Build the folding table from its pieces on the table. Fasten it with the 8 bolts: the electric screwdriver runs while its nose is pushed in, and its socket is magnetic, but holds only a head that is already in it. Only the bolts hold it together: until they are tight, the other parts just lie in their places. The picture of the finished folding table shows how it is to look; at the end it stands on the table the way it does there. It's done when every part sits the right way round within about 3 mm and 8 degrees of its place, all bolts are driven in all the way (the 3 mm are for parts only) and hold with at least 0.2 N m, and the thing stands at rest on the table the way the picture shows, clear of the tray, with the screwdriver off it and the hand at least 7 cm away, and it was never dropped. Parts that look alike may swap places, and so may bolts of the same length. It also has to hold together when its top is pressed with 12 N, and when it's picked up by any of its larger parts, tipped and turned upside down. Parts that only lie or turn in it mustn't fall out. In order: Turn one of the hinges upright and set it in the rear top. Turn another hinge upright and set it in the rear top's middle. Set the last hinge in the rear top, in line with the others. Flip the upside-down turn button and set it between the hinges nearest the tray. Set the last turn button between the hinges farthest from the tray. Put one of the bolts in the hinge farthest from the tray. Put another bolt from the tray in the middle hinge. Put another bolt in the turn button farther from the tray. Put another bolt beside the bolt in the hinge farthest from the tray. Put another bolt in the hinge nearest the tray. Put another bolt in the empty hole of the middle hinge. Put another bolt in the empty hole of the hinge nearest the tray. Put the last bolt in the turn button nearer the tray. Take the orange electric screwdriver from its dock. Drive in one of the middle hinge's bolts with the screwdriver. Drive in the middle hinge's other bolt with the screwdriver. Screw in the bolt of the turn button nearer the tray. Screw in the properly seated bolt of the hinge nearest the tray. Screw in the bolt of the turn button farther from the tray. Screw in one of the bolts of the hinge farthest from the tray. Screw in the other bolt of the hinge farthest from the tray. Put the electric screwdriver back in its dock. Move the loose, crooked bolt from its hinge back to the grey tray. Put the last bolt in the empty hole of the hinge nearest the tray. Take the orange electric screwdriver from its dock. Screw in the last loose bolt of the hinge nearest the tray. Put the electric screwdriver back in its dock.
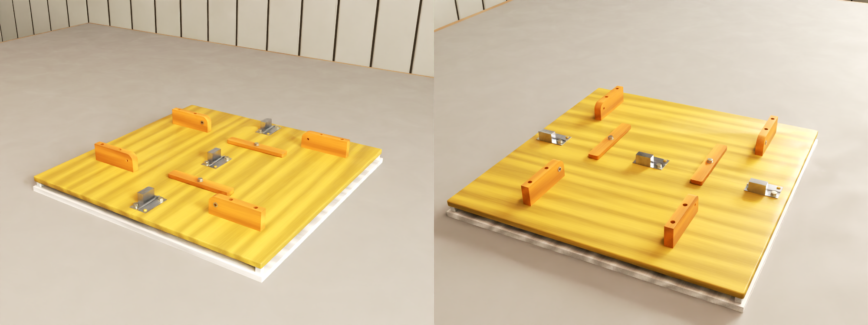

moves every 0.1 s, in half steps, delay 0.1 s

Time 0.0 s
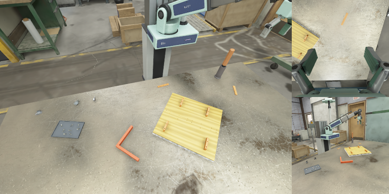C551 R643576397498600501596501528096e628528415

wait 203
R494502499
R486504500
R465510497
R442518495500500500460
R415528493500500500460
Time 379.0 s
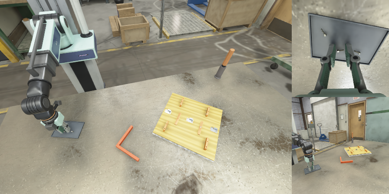C551 R389666326499600501599501517020e383604351

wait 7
R500498500
R500494500
R500490500
R500484500
R500474500500502500500
R500464500501506494500
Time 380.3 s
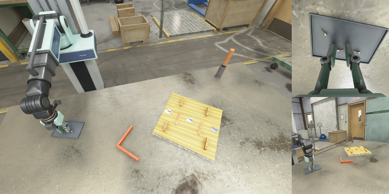C551 R389664326499600501599501517020e383602351

R500454500502516489500
R499448498505528478500
R499444498508542469496
R496446498514554460500
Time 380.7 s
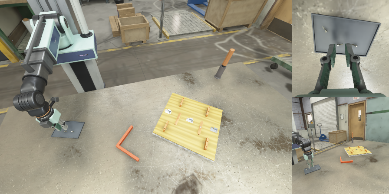C551 R389657326507600502600493507020e378595351

R497452499521560455500
R496460498525562453500
R496470498529562453500
R496478498533562452500
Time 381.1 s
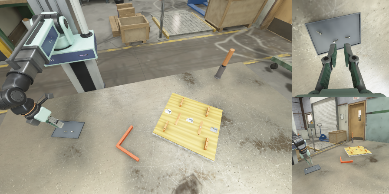C551 R389649326532595507592471473016e366593349

R496486498539560453500
R496492498543558453500
R496496498546554454500
R494502499551550453500
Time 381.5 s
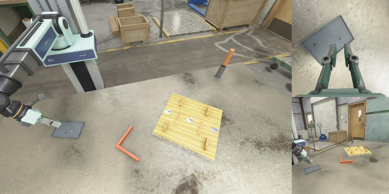C551 R388647327558581510567460438016e354598346

R494510499555548455500
R493518497557544456500
R493528497558540458500
R493538497559534459500
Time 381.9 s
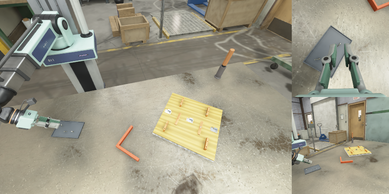C551 R388649327579560513538470413016e344610344

R493548497555528464500
R496554498547522470500
R496552498535514477500
R497544499522508486500
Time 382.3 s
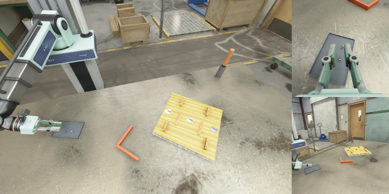C551 R387656327591539515520492402016e338626342

R498534501512504492500
R500522500
R500514500
hold
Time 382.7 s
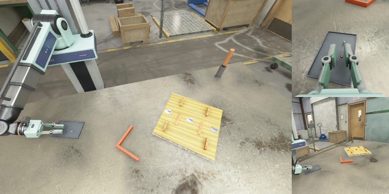C551 R387662327593533515517498401016e337632341

R500504500
hold
hold
hold
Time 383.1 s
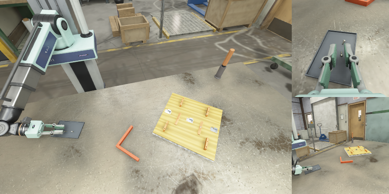C551 R387662327593534515517498401016e337632341

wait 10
R499502498500500500495
R501506497503502501500
R500510496
R499512498
R499512498
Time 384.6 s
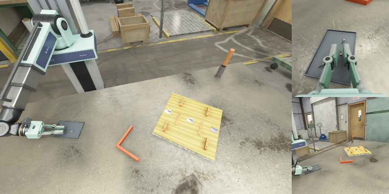C551 R387663326593534515516499401011e337633341

R500510500
R500508500
R500506500
R500506500
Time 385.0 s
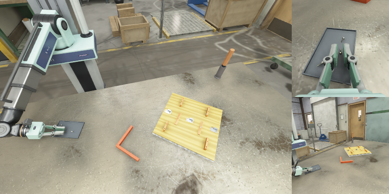C551 R387665326593534515516499401011e337635341

hold
hold
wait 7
R500502500500500500496
hold
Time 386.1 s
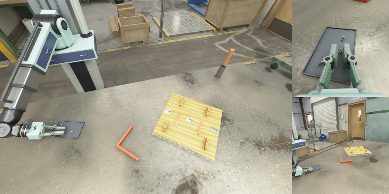C551 R387665326593534515516499401011e337635341

hold
R500502500500500500497
hold
hold
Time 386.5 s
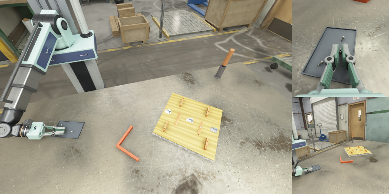C551 R387665326593533515516499401006e337635341

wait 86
R500500500
R500498500
R500492500
R500484500
R500472500
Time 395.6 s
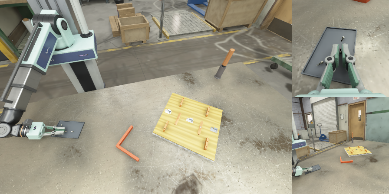C551 R387665326593533515516499401006e337634341

R500462500
R500446500
R500428500
R500416500
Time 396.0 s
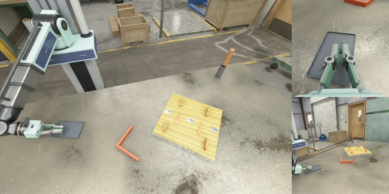C551 R387658326593534515516499401006e337628341

R500410500
R501418502
R501436502
R502458499
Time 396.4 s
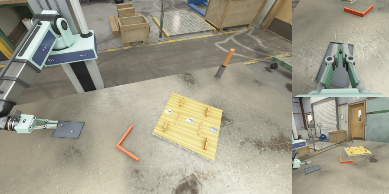C551 R387644326593534515516499401006e337616342

R502478499
hold
hold
hold
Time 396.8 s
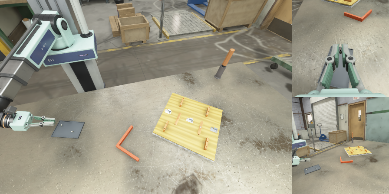C551 R387641326593534515516499401006e337614342

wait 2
B500501500
B501506500
B501513500
B499520500
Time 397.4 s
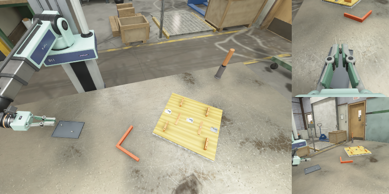C551 R390641326593533515516499401006e340614342

B499527500
B501533500
B501539500
B500544500
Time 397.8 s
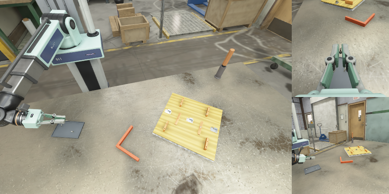C551 R403641330593533515516499401006e353614346

B500549500
B500554500
R500500500 B500559500
B500563500
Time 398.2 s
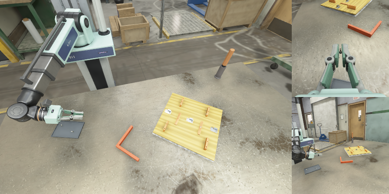C551 R425640336593533515516499401006e375614352

B500566500
B500569500
B500571500
B500572500
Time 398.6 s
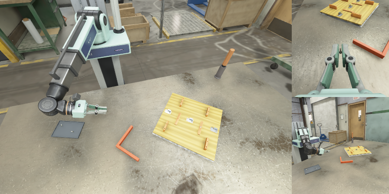C551 R454641344593533515516499401006e404614360

B500573500
B500573499
B500573499
B500571500
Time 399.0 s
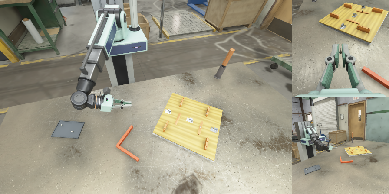C551 R484641352593533514516499401006e434614368

B500570500
B500567500
B500565500
B500561500
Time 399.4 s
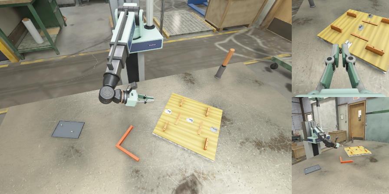C551 R513641359593534515516499401006e463614375

B500557500
B500552500
B500548500
B500542500
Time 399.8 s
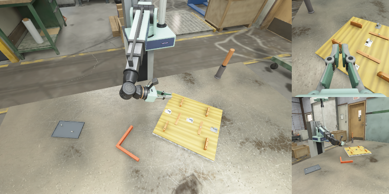C551 R535641365593534514516499401006e485614381

B500536500
B500530500
B500524500
B500517500
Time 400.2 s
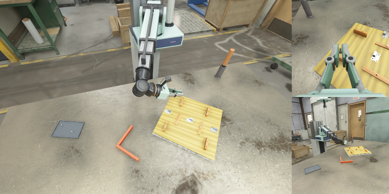C551 R549641369593534514516499401006e498614385

B500510500
hold
hold
hold
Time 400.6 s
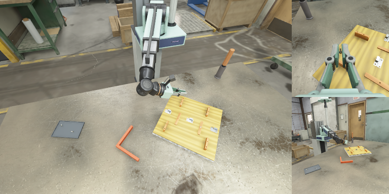C551 R551641369593534514516499401006e500614385

hold
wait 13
R500500500497498502500
R501502497491496504500
R502504492478492507500
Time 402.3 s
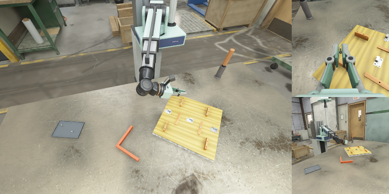C551 R551641369593534515516498401006e501614385

R503506486465486513500
R505508482450480518500
R506512477439472523500
R507514474431464526500
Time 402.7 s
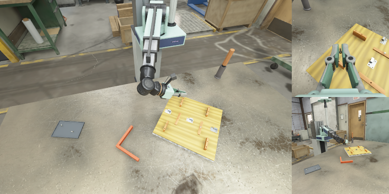C551 R551642367589543514525480405006e503610383

R506516472427460528500
R506514472429456530500
R506514472431452530500
R506514472434448531500
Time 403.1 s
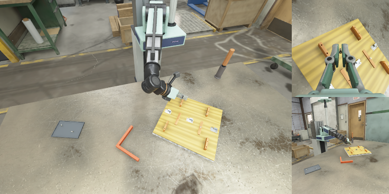C551 R552644362578561512549452427006e510603381

R506514472437446531500
R506514472440442532500
R506514472442440532500
R506514472447436532500
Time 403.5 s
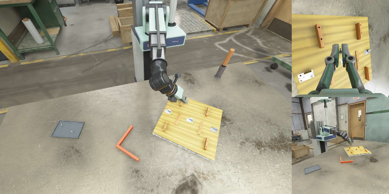C551 R553647358563577509575444465006e518598378

R506514472451434534500
R505514471453432535500
R505514471456430535500
R506514472461428535500
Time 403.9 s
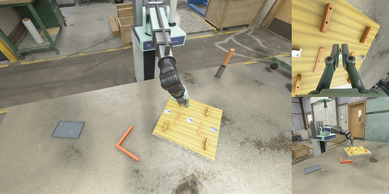C551 R554649353544590506589455511006e527594375

R506514472466426536500
R506514472469426537500
R505512471475424538500
R506512472477424539500
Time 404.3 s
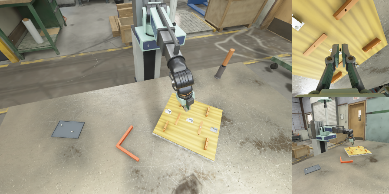C551 R555651348524597502582479553006e538593373

R504512473482426538500
R504516476487434535500
R503520479491444530500
R502524484494460520500
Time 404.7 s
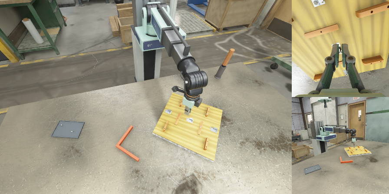C551 R555653344504600498557500582006e548594370

R502526492497474514500
R501524497
R501520497
hold
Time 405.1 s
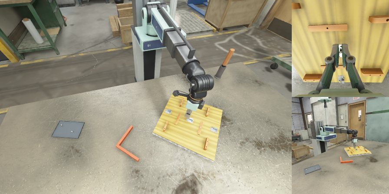C551 R556657342497600496544505590006e551597370

R500506500
hold
R500502500
hold
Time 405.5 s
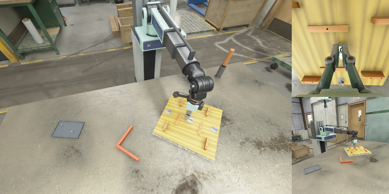C551 R556658342496600496544505590006e551598370

hold
R500500500
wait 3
R503502501
R506504501499500503500
R506506501
R503506501
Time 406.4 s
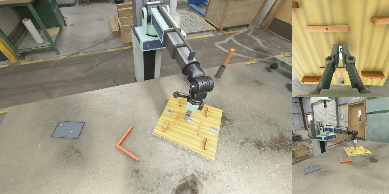C551 R556659342496600496544506590006e551598370

R500506500
R500506500
R500506500
R500506500
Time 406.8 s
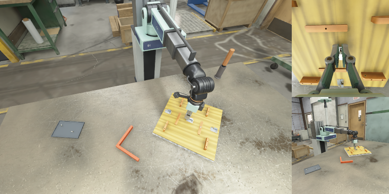C551 R556660342495600496544506590006e552599370

R500506500
R500506500
hold
R500504500
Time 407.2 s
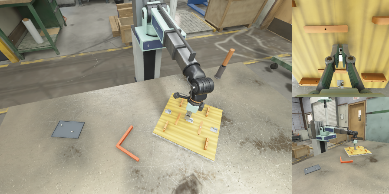C551 R556661342495600496544506590006e552600370

hold
hold
hold
hold
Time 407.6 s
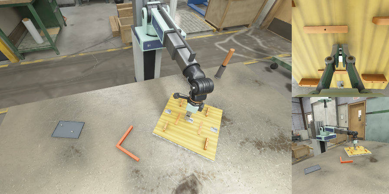C551 R556661342495600496544506590006e552600370

hold
hold
hold
hold
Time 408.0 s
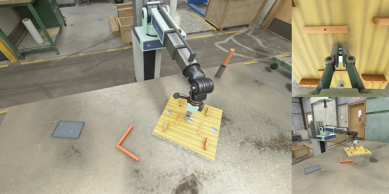C551 R556661342495600496544506590006e552600370

hold
hold
R501504502502500499500
hold
hold
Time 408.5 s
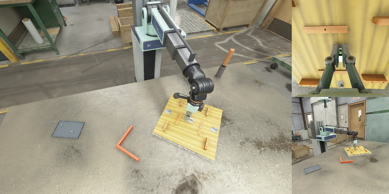C551 R556661342495600496544506590006e552600369

hold
hold
R502504499
R501504497
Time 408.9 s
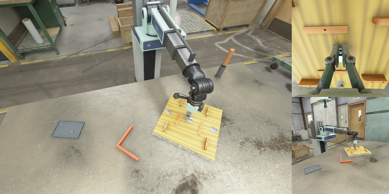C551 R556661342496600496544505590006e552600369

hold
hold
hold
R500506500
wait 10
R500504500
R500500500
hold
R500498500
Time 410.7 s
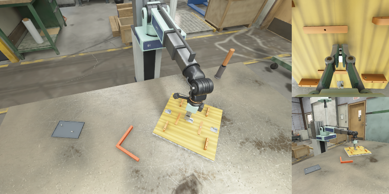C551 R556661342496600496544505590006e551600369

hold
hold
R500500500500500500509
hold
hold
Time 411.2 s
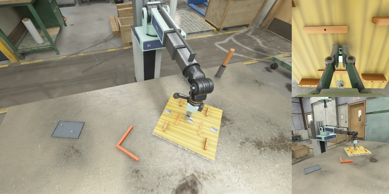C551 R556661342496600497544505590016e551600369

hold
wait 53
R500498500
R500496500
R500490500
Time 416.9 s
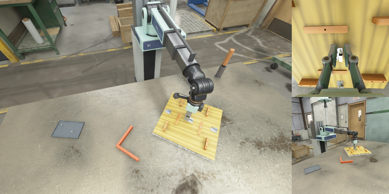C551 R556661342496600496544505590015e551600369

R500482500
R493474500
R483468499502500503500
R462462496503498508504
